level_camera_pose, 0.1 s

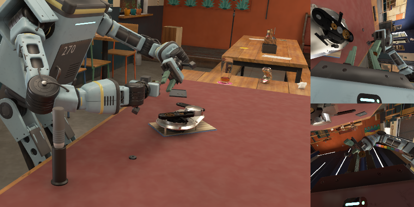R 12 344 1422, 31 2 95, -95 0 31, 21. L 69 360 1468, -28 44 -86, -57 -79 -22, 33. Base. Camera 532, 2 29 96, 100 -6 0
R503586606531502595405500531021 L517590617472544414443421478033 B500500500

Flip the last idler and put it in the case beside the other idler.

R505586609532500595405500532011 L514589620470527409464408484033
